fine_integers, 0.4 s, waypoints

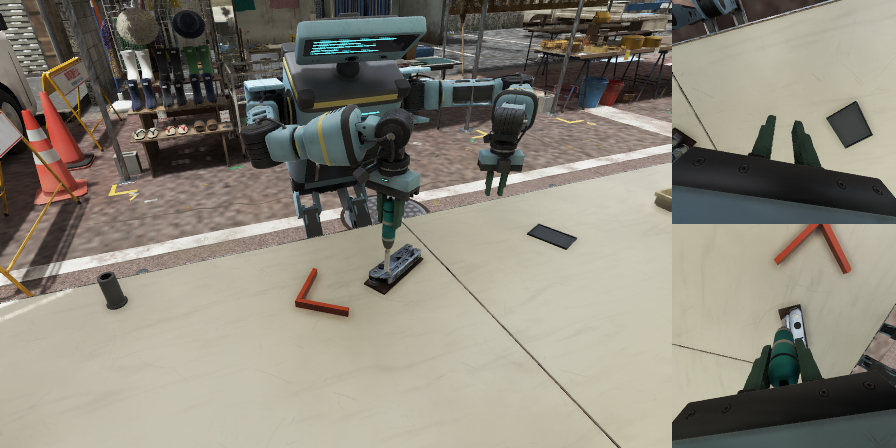R 597 -76 965, 0 0 -100, -87 -49 0, 31. L 454 335 892, 1 0 -100, 43 90 0, 24. Base. Camera 1265 -419 1413, -81 26 -52, 32 95 -3
59662,-7638,96512,27072,-15864,36,3090,45434,33466,89229,6916,30592,13,2393,0,0,0

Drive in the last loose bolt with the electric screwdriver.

59456,-7359,96422,27077,-15882,-59,50,45398,33447,89244,6916,30592,14,2393,0,-18,-1
